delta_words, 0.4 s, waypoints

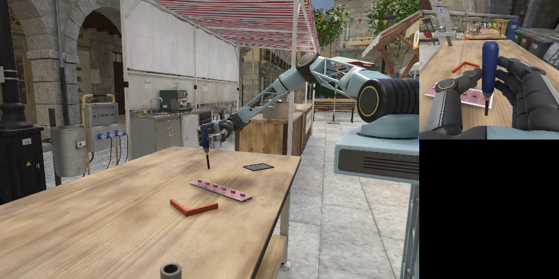R -17 206 1292, -58 19 -79, -81 0 59, 25, tips 0 -25 175, 30 23 178, 0 23 177, -30 23 177. Base. Camera 1177, 0 16 99, 100 0 0

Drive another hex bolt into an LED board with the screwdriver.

R left 15 down 17 near 8 tipnear 8 ccw 9 tipleft 5 close 15t500524491i500486495m500486495r500487495
